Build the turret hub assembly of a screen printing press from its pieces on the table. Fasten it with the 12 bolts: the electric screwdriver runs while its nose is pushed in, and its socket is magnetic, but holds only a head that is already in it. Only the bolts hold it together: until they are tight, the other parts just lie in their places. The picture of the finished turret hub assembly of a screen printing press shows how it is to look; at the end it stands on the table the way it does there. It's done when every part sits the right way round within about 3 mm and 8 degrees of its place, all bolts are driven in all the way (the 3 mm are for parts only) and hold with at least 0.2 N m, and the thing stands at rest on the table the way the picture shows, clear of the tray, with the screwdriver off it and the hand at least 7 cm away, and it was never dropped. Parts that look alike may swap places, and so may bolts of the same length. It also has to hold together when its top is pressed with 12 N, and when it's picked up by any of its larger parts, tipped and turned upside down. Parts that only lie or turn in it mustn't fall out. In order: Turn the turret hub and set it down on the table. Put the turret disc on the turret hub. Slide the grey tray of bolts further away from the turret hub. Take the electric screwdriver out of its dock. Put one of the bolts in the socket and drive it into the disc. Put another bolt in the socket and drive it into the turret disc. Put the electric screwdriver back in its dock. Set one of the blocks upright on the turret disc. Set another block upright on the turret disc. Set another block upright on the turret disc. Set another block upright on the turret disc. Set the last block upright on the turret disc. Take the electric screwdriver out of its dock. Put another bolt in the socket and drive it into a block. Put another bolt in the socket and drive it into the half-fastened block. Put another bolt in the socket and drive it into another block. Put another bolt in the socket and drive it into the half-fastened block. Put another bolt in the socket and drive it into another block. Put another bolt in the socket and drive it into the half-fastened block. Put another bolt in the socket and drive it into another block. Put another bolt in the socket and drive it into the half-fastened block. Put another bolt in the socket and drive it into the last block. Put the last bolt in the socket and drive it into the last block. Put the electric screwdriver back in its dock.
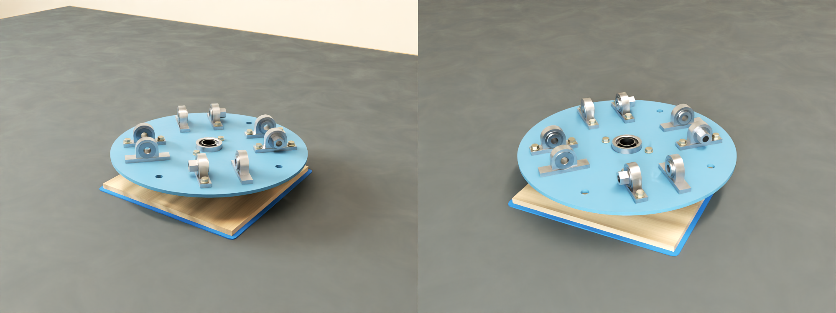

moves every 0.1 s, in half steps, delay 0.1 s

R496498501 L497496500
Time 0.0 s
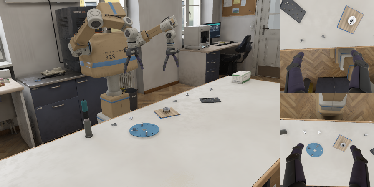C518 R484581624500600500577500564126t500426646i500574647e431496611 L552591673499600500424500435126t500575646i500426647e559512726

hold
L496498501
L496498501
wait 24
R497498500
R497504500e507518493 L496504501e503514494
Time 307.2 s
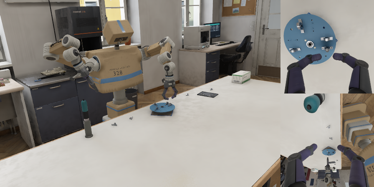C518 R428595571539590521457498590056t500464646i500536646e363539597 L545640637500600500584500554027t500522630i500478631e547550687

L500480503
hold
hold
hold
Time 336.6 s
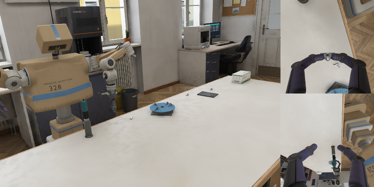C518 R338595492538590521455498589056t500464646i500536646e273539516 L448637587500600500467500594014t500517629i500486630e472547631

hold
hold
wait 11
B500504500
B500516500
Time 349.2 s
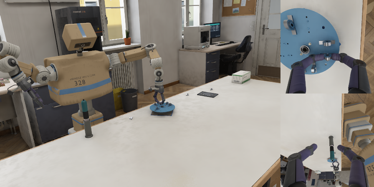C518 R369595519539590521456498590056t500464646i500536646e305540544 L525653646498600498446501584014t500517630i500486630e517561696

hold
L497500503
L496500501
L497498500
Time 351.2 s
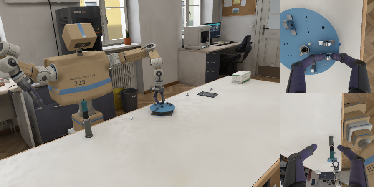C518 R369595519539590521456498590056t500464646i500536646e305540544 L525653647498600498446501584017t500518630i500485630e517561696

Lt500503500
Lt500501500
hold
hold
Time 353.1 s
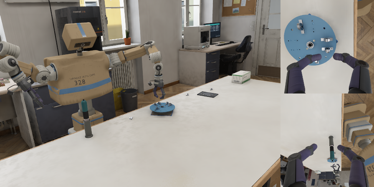C518 R369595519539590521456498590056t500464646i500536646e304539544 L525641647498600498446501584028t500523630i500478630e515555698

L499478501
hold
L499496501
hold
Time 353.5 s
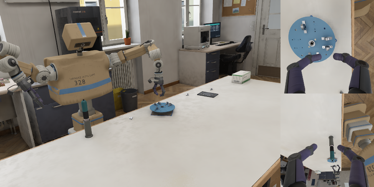C518 R369595519539590521456498590056t500464646i500536646e304539544 L525637647498600498446501584028t500523630i500478630e515554698

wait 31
B500491499
B501477497
B501465496
B501460495
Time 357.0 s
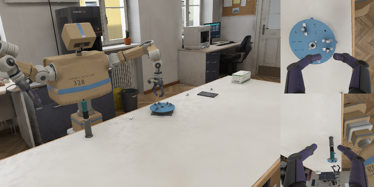C518 R366594517538590520456498590056t500464646i500536646e301539541 L522638644498600498446501584028t500523630i500478630e512554694

B501465496
B500479497
hold
hold
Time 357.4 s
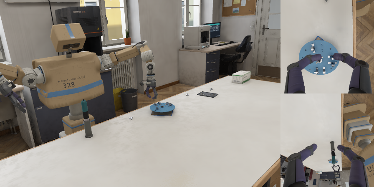C518 R353595506539589521457498590056t500464646i500536646e289539533 L510637631499600499447501585028t500523630i500478630e502554684

hold
L494496497500500500500
hold
L499496501
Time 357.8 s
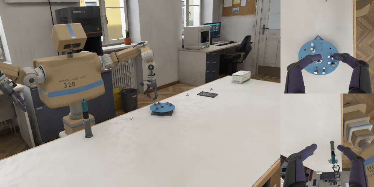C518 R354594507539590520457498590056t500464646i500536646e289539533 L511638632498600498447501585028t500523630i500478630e502554684

hold
hold
hold
hold
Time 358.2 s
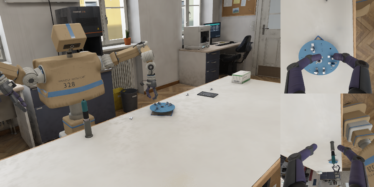C518 R354594507539590520457498590056t500464646i500536646e289539533 L511637632498600498447501585028t500523630i500478630e502554684

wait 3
L485498495500508497500
L465496483499518493500
L442496469498530489500
L425498457499540484500
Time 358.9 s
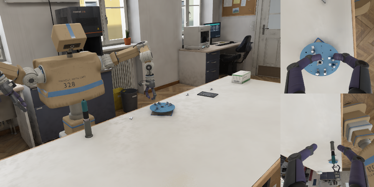C518 R354594507539590520457498590056t500464646i500536646e289539533 L508637631500600498452502588028t500523630i500478630e502553683

L414498451501544483500
L409496448502546482500e479464410
L407496450502546482500e464450394
L410496453503546483500
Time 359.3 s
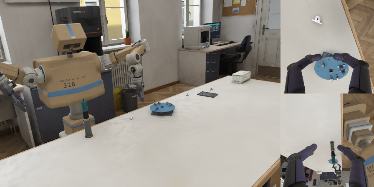C518 R354595507539590520457498590056t500464646i500536646e289539533 L490637620513599496483506598028t500523630i500478630e500548668

L417500457505542485500
L429508462506536486500e447488402
L454524474503524492500
L481544488500510497500
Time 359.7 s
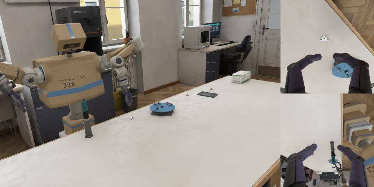C518 R353595507539590520457498590056t500464646i500536646e289539533 L473638611524597495515502599028t500523630i500478630e489541644

L497550497500504500500
L501544501
L500532503
L500520503
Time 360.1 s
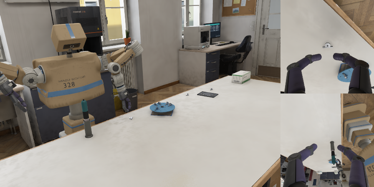C518 R354595507539590520457498590056t500464646i500536646e289539533 L471648609525597495520500598028t500523630i500478630e487549637

L500510503
hold
hold
hold
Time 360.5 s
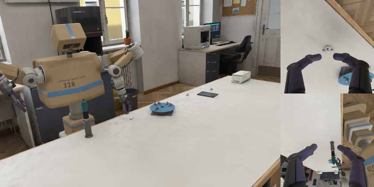C518 R353595507539590520457498590056t500464646i500536646e289539533 L471651609525597494520501598028t500523630i500478630e488551636

hold
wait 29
L501508501499500499500
L504518502499500496500
L506524503499500496500
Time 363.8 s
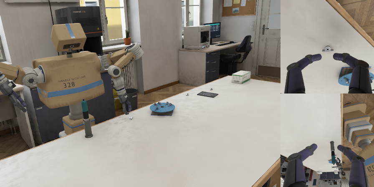C518 R353595507539590520457498590056t500464646i500536646e289539533 L471653608526596494520501598028t500523630i500478630e488552636

L504524504499500496500
L504524504499500496500
L504522502497500497500e495514488
L504518502497500497500
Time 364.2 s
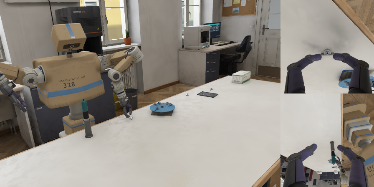C518 R353595507539590520457498590056t500464646i500536646e289539533 L472659609529596494519501598028t500523630i500478630e487557633

L504514502
L504512502
L504508502
L501502501
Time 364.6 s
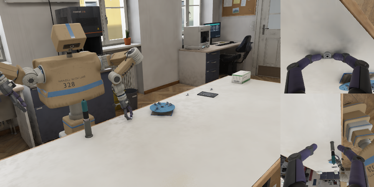C518 R353595507539590520457498590056t500464646i500536646e289539533 L473662608530595493519501598028t500523630i500478630e487559631

L500500503
hold
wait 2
Lt500494500i500504500
L499500501
